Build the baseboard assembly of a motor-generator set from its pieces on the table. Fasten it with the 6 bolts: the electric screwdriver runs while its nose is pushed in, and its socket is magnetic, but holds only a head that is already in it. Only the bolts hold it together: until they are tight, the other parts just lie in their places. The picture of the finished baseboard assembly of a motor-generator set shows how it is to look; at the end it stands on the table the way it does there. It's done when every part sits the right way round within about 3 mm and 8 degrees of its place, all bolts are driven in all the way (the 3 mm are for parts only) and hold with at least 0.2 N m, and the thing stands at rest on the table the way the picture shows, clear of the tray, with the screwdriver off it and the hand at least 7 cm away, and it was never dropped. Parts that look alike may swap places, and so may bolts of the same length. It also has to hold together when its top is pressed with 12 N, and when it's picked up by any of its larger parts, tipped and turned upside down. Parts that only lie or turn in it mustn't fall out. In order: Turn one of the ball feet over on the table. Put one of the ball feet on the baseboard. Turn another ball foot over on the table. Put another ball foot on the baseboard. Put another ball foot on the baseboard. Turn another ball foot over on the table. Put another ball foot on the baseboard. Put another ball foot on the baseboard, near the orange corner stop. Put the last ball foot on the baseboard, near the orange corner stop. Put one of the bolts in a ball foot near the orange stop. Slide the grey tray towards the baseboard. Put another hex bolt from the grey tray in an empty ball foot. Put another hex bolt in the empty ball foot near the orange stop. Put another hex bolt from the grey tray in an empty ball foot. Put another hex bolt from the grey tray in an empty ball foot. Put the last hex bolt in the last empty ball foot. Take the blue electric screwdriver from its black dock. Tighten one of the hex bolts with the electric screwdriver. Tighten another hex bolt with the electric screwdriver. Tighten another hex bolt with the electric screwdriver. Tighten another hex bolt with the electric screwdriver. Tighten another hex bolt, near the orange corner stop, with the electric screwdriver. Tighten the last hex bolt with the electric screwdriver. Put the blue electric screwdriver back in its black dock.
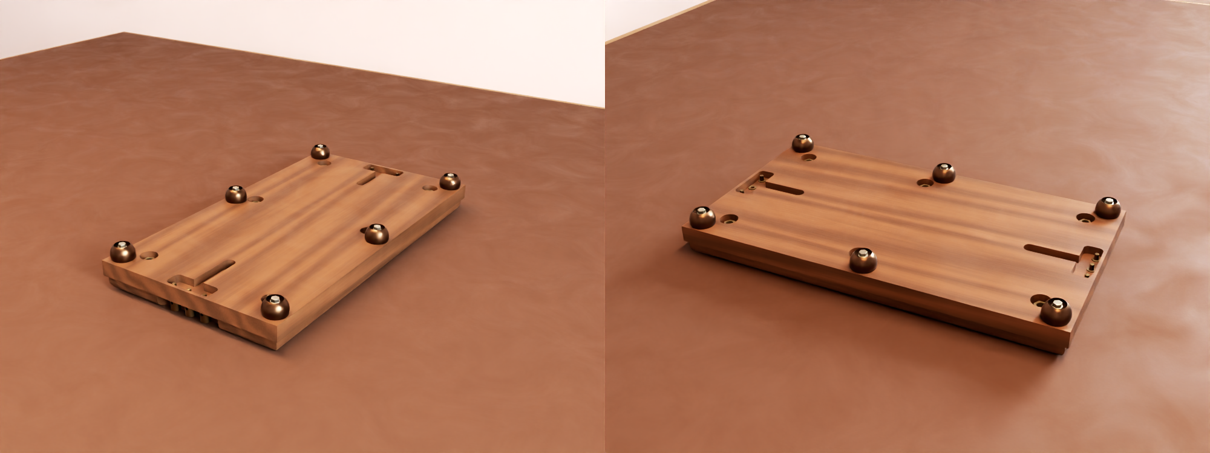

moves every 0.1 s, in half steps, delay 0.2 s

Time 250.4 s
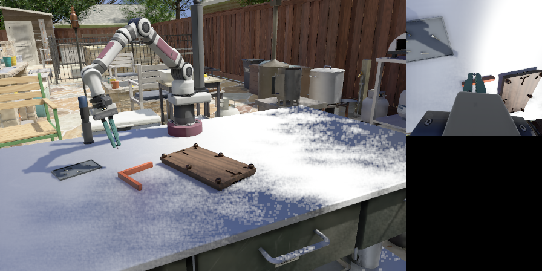C518 R424593505523597497586481547006

R599498511557512528500
R593498509556514532500
R587498506552514534500
R582504504548512533500
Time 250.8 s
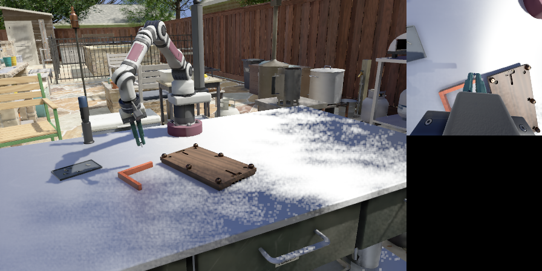C518 R447592507502592539594485530006

R573512502544510531500
R550524502529508521500
R524532502512504510500
R507524501503502503500
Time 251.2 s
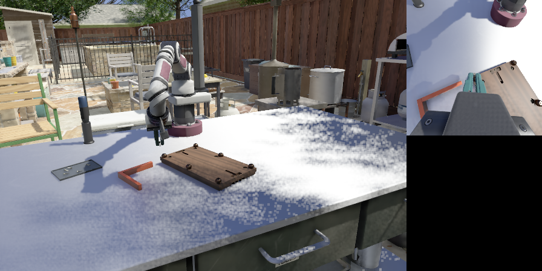C518 R461593508488576564598498521006

hold
R500502500500500500500
hold
hold
hold
